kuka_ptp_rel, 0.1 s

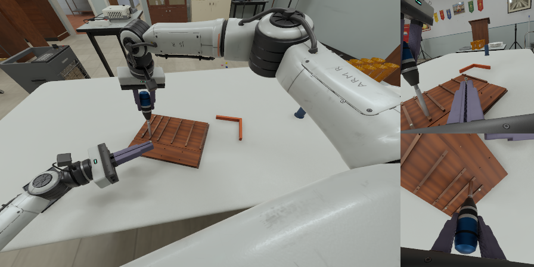R joints 101 5 -101 62 -84 68 -125, 619 33 151, 29 19 -94, -6 98 18, 37. L joints 23 51 -44 105 134 -36 95, 456 51 103, 26 -96 -13, -96 -26 1, 2. Torso joints 287. Base. Head -20 50. Camera 142 -26 492, 60 -22 -77, -34 -94 0

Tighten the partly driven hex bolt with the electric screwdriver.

R: PTP_REL {A1 -0.40, A2 -0.52, A3 0.83, A4 -2.79, A5 1.53, A6 1.31, A7 -2.32}
R: GRIP(27.4)
L: PTP_REL {A1 -0.07, A2 0.05, A3 0.05, A4 0.07, A5 0.03, A6 0.01, A7 -0.05}
L: GRIP(0.0)
